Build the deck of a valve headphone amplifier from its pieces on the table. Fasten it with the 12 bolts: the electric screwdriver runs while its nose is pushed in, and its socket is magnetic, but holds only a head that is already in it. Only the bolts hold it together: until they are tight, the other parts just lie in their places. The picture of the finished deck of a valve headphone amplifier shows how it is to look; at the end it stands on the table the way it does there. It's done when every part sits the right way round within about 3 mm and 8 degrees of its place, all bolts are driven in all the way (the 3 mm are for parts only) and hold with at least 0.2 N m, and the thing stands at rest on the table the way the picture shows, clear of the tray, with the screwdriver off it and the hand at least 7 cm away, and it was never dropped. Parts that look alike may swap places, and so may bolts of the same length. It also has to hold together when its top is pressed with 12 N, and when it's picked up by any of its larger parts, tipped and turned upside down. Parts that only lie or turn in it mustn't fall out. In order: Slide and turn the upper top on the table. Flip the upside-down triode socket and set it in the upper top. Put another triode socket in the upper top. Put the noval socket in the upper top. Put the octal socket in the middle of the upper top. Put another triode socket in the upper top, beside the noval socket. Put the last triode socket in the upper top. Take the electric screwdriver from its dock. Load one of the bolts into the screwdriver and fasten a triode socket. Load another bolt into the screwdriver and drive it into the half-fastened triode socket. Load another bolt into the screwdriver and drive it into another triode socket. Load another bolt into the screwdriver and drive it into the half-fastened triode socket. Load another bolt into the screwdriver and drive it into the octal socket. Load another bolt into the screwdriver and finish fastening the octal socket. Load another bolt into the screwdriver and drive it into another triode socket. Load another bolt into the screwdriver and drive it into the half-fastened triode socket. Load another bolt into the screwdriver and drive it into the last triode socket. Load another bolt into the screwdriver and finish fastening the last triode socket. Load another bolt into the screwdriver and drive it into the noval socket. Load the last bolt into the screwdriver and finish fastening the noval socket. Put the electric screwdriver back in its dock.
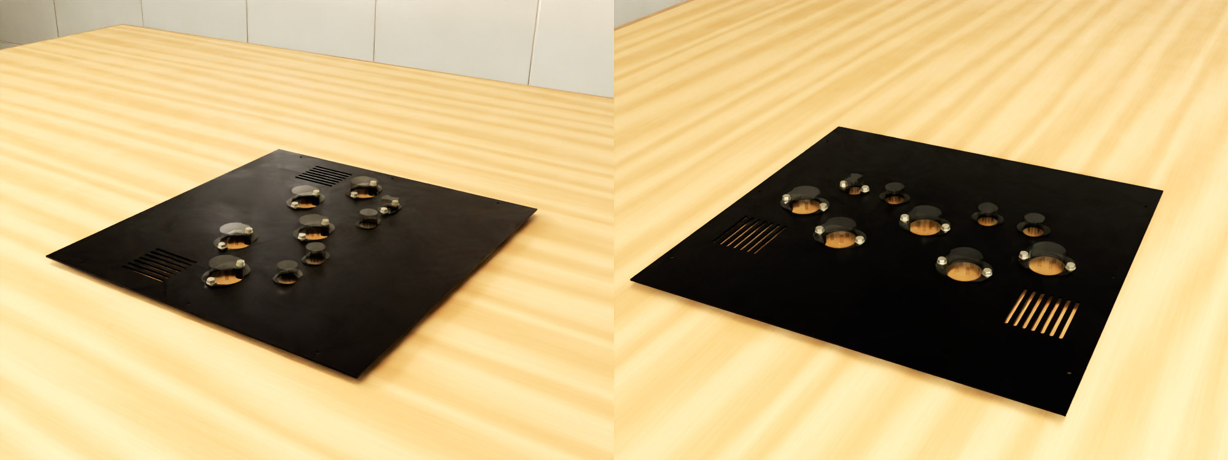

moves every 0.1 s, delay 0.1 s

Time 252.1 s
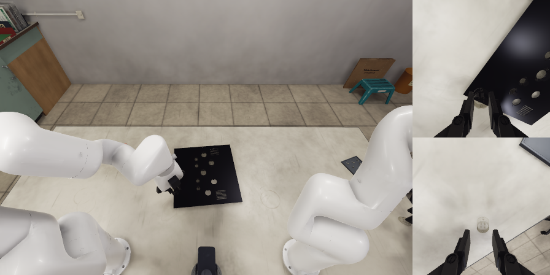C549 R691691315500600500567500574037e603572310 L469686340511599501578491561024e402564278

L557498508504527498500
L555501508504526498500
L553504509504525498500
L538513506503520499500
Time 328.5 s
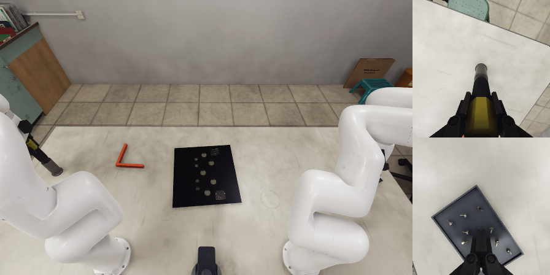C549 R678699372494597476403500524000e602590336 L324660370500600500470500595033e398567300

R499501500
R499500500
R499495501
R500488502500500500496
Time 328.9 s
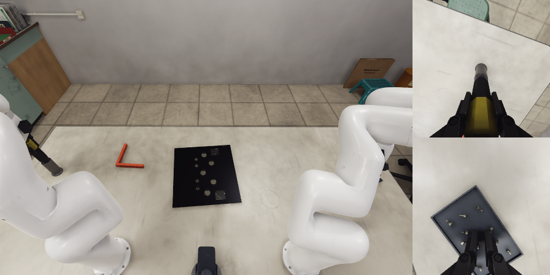C549 R678699372494597476403500524017e602589336 L323660370500600500470500595033e398567300

R502481507
R503481512
R503482515
R504484513
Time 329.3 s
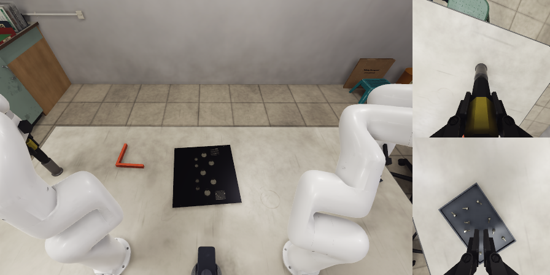C549 R678692376495597476403500524007e602588335 L323660370500600500470500595033e398567300

R504490506
R502496503
hold
hold
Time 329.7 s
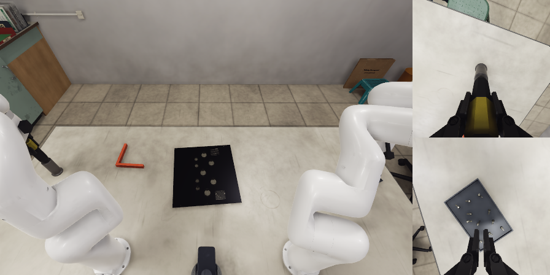C549 R679688379494597476403500524007e602589335 L323660370500600500470500595033e398567300

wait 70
R499501499500502500500
R499503497500509500500
R498506495501516500500
R498508493501522500500
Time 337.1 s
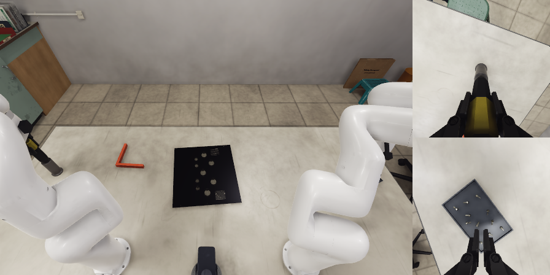C549 R679689378493597477405500532007e602589335 L323660370500600500470500595033e398567300

R497510492500526500500
R498510491500528500500
R498510491500525500500
R499510493500517500500
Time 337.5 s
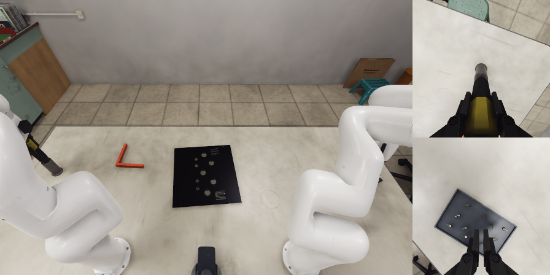C549 R678693375485597481422500563007e603590336 L323660370500600500470500595033e398567300

R498510496500510501500
R500509498
R501507499500501500500
R499507501
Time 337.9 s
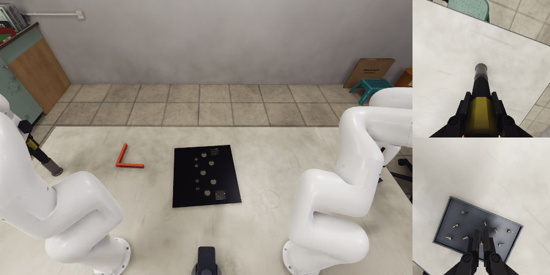C549 R678697373482597483431500573007e604591336 L323660370500600500470500595033e398567300

R499505501
R500504500
R500504500
R500504500
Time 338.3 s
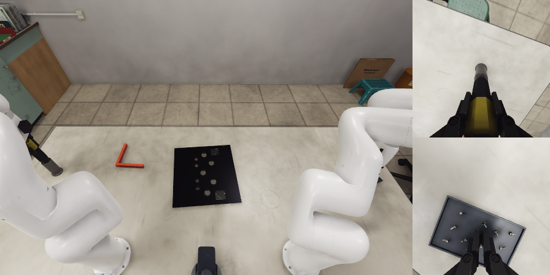C549 R678699373483597483431500572007e604592337 L323660370500600500470500595033e398567300

R500503500
R500502500
hold
hold
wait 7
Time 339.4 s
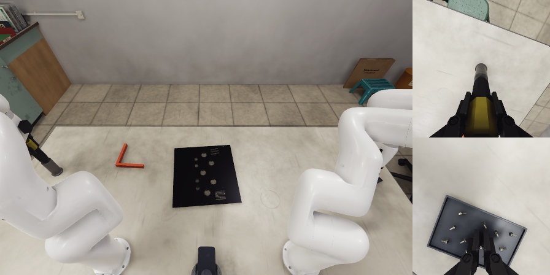C549 R678699373483597483431500572007e605592337 L324660370500600500470500595033e398567300

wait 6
R500499500
R500498501
hold
R500498501
R500499500
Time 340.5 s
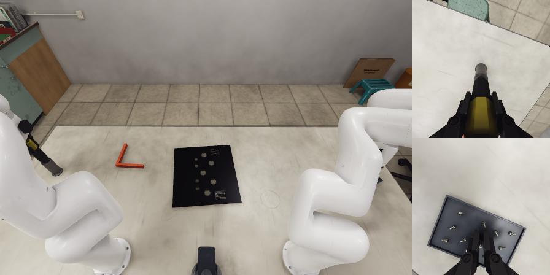C549 R678699373483597483431500572007e604592337 L323660370500600500470500595033e398567300

hold
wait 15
R500501500
R500502499
hold
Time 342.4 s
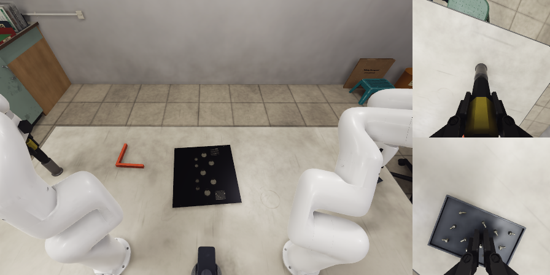C549 R678699373483597483431500572007e604592337 L323660370500600500470500595033e398567300

hold
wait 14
R500499501
R500498501
R501497501
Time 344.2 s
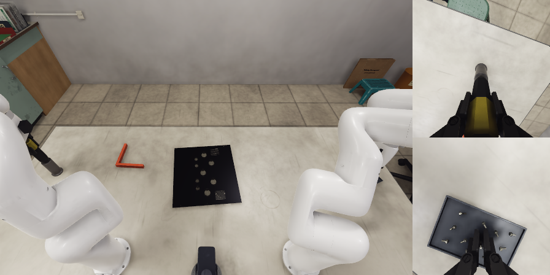C549 R678699373483597483431500572007e604592337 L323660370500600500470500595033e398567300

hold
R500499500
hold
hold
hold
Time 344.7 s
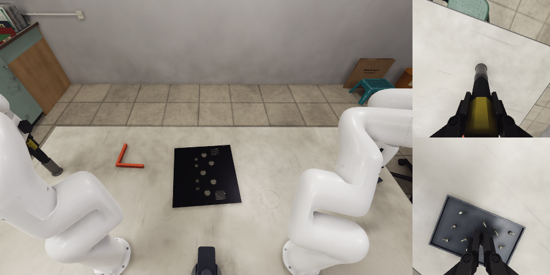C549 R678698373483597483431500572007e604592337 L323660370500600500470500595033e398567300

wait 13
R500501500
R500502500
R500503499
hold
hold
hold
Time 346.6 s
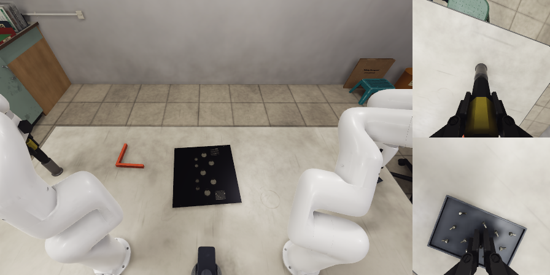C549 R678699373483597483431500572007e605592337 L323660370500600500470500595033e398567300

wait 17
R501498500
R501497501
hold
R500499500
hold
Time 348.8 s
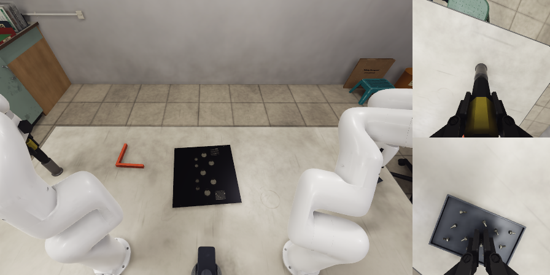C549 R678698373483597483431500572007e605592337 L324660370500600500470500595033e398567300

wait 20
R500501500
R499503500
hold
R499502500
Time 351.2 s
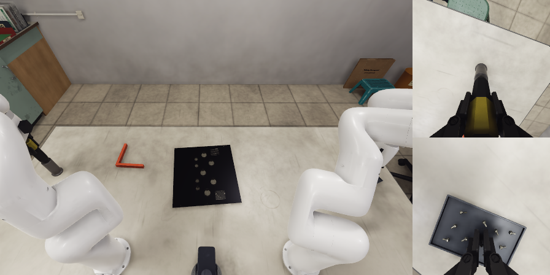C549 R678699373483597483431500572007e605592337 L323660370500600500470500595033e398567300

hold
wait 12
R500500500500500500493
hold
hold
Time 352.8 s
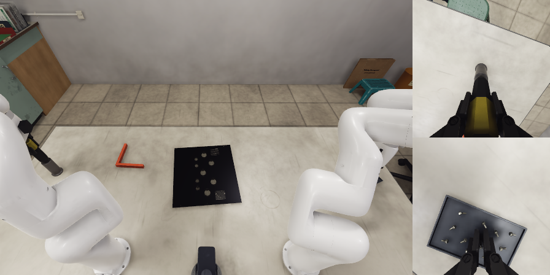C549 R678699373483597483431500572006e605592337 L323660370500600500470500595033e398567300

hold
hold
hold
hold
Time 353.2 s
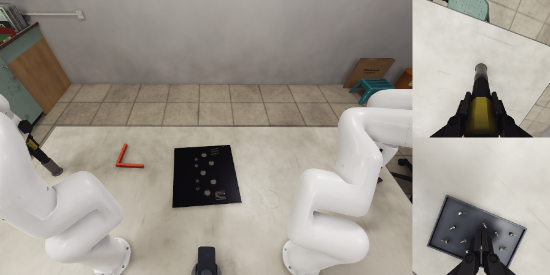C549 R678699373483597483431500572002e605592337 L323660370500600500470500595033e398567300

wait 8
L500495500
L500486500
L500473499
L499461500
L499455500500498500500
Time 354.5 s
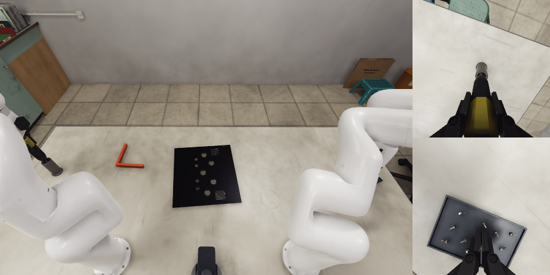C549 R678699373483597483431500572002e605592337 L324653370500600500470500595033e399566299

L500451500500494500500
L501448500500490500500
L504446501500487500500
L516453502500485500500
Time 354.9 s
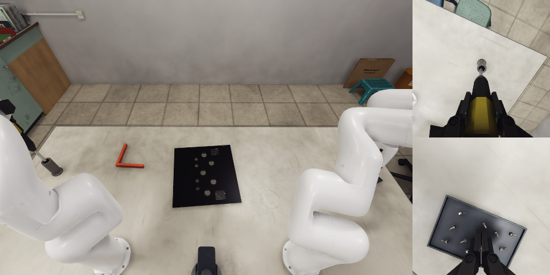C549 R678699373483597483431500572002e605592337 L324634370500600500461500592033e401565297

L534466502500485500500
L549482501500485500500
L556492499500485500500
L556498496500485500500
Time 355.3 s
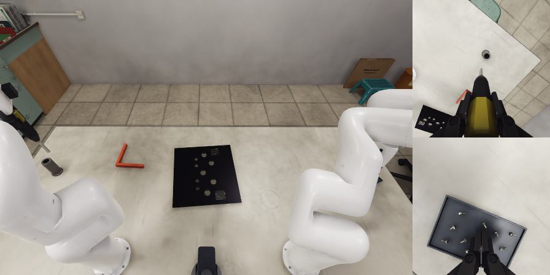C549 R678699373483597483431500572002e605592337 L339623370500600500442500581033e408564292

L557500496500485500500
L558501497500485500500
L556501498500485500500
L556500499500485499500e523503480
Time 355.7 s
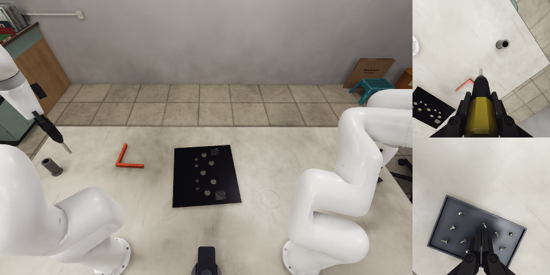C549 R678699373483597483431500572002e605592337 L362623369499600500426499567033e419563280

L557499499500485499500
L558500500500485500500
L558501500500485500500
L558501500500485500500
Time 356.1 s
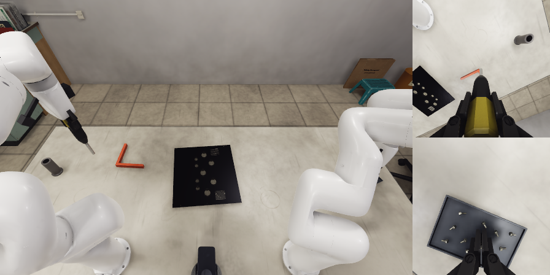C549 R678699373483597483431500572002e605592337 L385624369499600501413499550033e428565272

L558499499500485499500
L557499498499485499500
L555500499500485500500e513506490
L557502499500485500500
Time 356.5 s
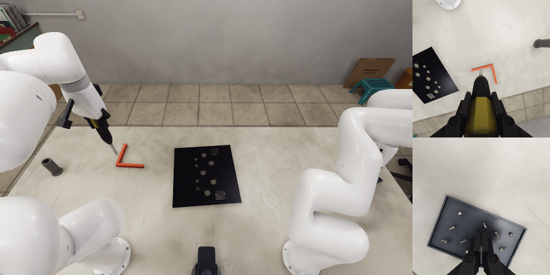C549 R678699373483597483431500572002e605592337 L409624368500600500404500529033e433567265

L558502498500485500500
L557502497500485499500
L556501497500486500500e511505494
L557500498500485500500
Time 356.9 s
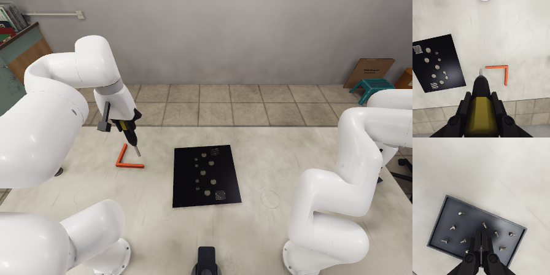C549 R678699373483597483431500572002e605592337 L432626367500600500400500508033e438569261

L559500499500485500500
L557501499500485499500
L557501499501485499500e508502504
L545502499500488500500
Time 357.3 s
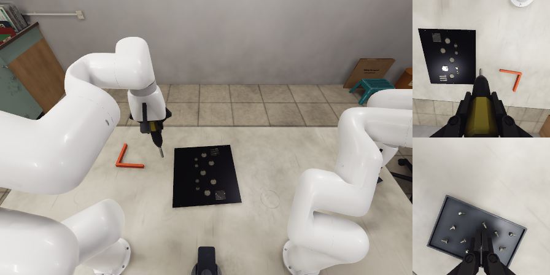C549 R678699373483597483431500572002e605592337 L456626367500600500401500487033e441571261

L523501500500494500500
L504499501
hold
hold
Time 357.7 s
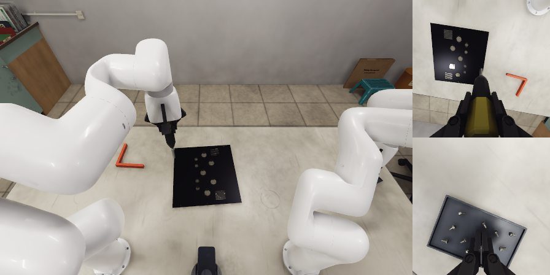C549 R678699373483597483431500572002e605592337 L465627367500600500402500479033e443571263

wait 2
L501497500
L505493500e494497503
L511486500500499500500e486493506
L516480499500497500500e479490510
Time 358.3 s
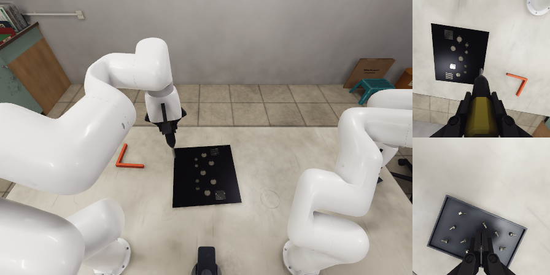C549 R678699373483597483431500572002e605592337 L466626367500600500402500479033e442571263

L522476499500496500500e473488516
L526474499500495500500e470487522
L528474501500493500500e469488530
L530477502500491500500e472490536
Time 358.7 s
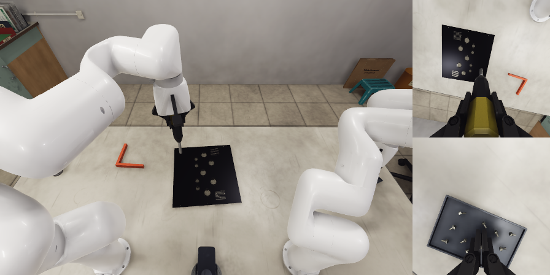C549 R678699373483597483431500572002e605593337 L474617366500600501404500474033e432566269

L533484504499489500500e478493541
L536492506499489500500
L540499507499487500500
L543506505500487499500
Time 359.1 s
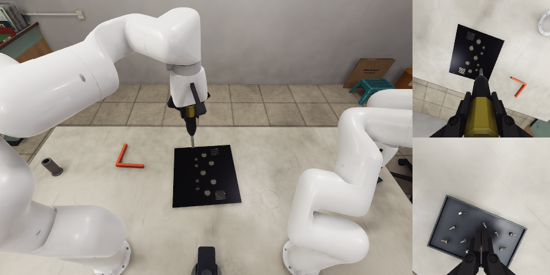C549 R678699373483597483431500572002e605592337 L487611368500600500409500460033e424563284

L547513504501486499500e512505531
L548520502501487500500
L550524498501486500500e526508519
L550528492500488500500
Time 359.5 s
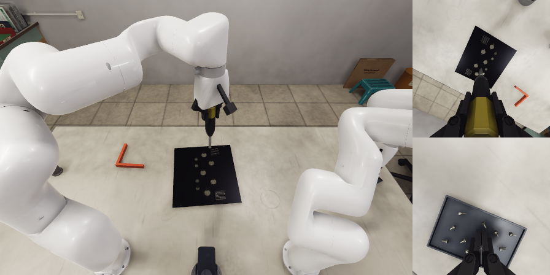C549 R678699373483597483431500572002e605592337 L504615370500600500418501443033e428565297

R500500500 L541520492501490499500e523507505
L535517491500492499500
L525514490500495500500
L513506496
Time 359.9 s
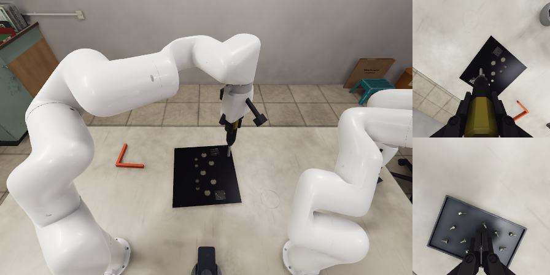C549 R678699373483597483431500572002e605592337 L522626367500600500427500432033e438569302

L506501498500499499500
hold
hold
hold
